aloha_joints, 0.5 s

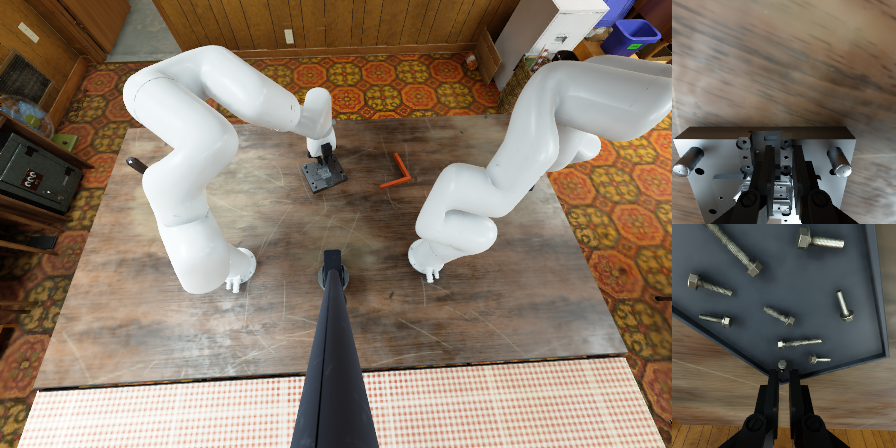R joints -19 26 -35 126 67 39 -116, 397 -703 36, 42 7 -91, -16 99 0, 9. L joints 59 25 -22 119 15 40 49, 464 20 47, -1 0 -100, 37 -93 -1, 15. Camera -104 -3 782, 36 -2 -93, -5 -100 0
[1.031, 0.436, -0.389, 2.070, 0.258, 0.690, 0.860, 0.17, -0.337, 0.447, -0.613, 2.203, 1.170, 0.686, -2.022, 0.10]

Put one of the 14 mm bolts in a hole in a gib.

[1.029, 0.440, -0.387, 2.067, 0.260, 0.689, 0.858, 0.18, -0.349, 0.464, -0.603, 2.193, 1.177, 0.695, -2.051, 0.11]
